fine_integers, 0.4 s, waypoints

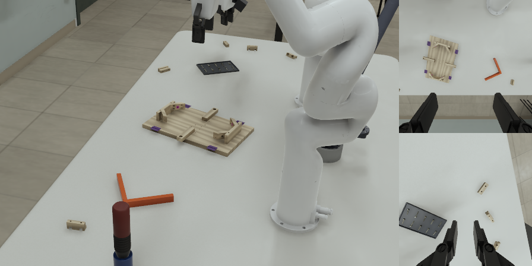R 449 -674 159, -1 -13 -99, -42 -90 12, 28. L 361 151 399, 0 0 -100, 0 100 0, 89. Camera 65 1464 896, 19 -84 -51, -97 -24 4
44931,-67393,15886,29461,-6479,299,2804,36130,15124,39885,-5,31402,7,8900

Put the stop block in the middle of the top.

45995,-74659,10441,27983,-13690,186,2802,36138,15118,39880,-3,31416,17,8900
